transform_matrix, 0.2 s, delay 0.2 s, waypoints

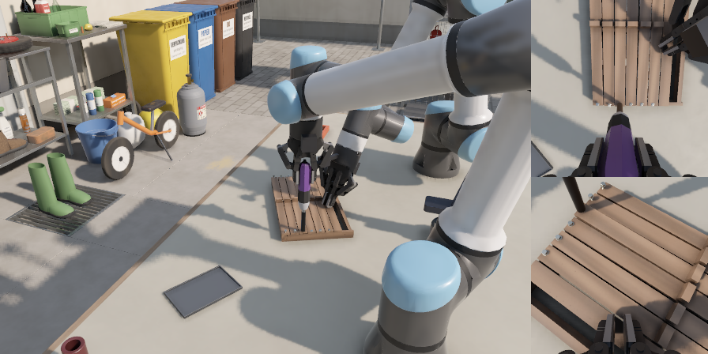R 323 -17 813, 22 38 -90, 87 -50 0, 9. L 353 128 954, 1 -1 -100, -89 -45 0, 29. Camera 72 1046 1454, 34 -82 -47, -93 -38 -2
right matrix: 0.449 0.866 0.222 0.323 0.780 -0.500 0.376 -0.017 0.436 0.005 -0.900 0.813; gripper: 0.009
left matrix: 0.452 -0.892 0.005 0.353 -0.892 -0.452 -0.008 0.128 0.009 -0.001 -1.000 0.954; gripper: 0.029

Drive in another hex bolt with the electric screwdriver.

right matrix: 0.456 0.863 0.216 0.322 0.781 -0.505 0.368 -0.017 0.427 0.001 -0.904 0.804; gripper: 0.010
left matrix: 0.444 -0.896 -0.004 0.352 -0.896 -0.444 -0.002 0.129 0.000 0.004 -1.000 0.947; gripper: 0.017
